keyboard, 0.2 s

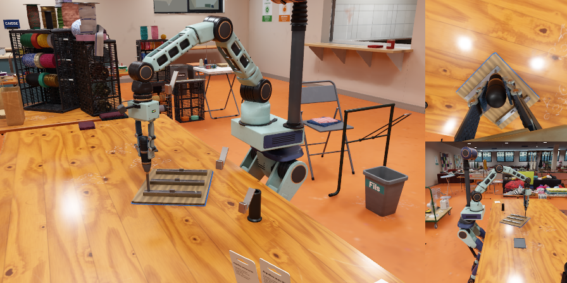R -242 441 1244, -1 100 0, -82 -1 58, 35. Base. Camera 620, -1 31 95, 100 2 0

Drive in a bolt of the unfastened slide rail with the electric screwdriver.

> f1 s1 x10
